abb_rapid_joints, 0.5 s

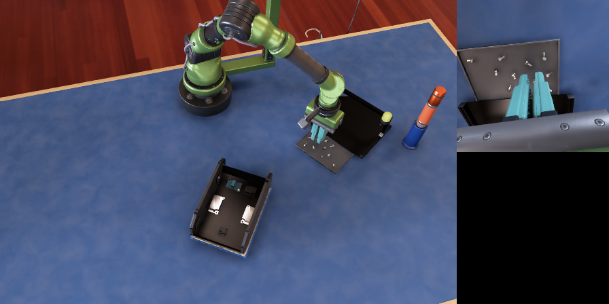R joints -9 37 47 113 -52 54 -64, 268 279 36, 0 0 -100, -80 -60 0, 9. Camera 962 -178 1086, -55 15 -82, 26 97 0
MoveAbsJ [-8.6,37.0,46.8,113.0,-51.8,53.8,-64.1], vmax, fine, tool0;
g_MoveTo 9.4;

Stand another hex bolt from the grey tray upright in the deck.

MoveAbsJ [-10.2,39.2,44.7,113.5,-53.4,51.1,-61.4], vmax, fine, tool0;
g_MoveTo 9.7;
